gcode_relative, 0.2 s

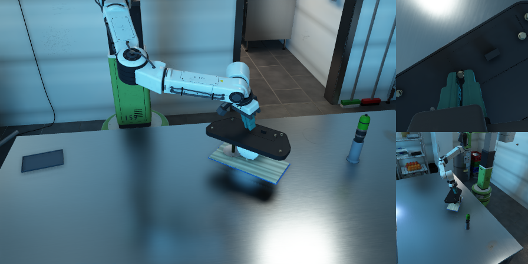R 680 450 157, -17 31 -94, 88 48 0, 8. Base. Camera 1736 107 844, -83 12 -55, 14 99 0

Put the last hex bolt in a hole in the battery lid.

G91 G1 X0.0 Y0.2 Z-1.0 A0.0 B0.0 C0.0 S5.8
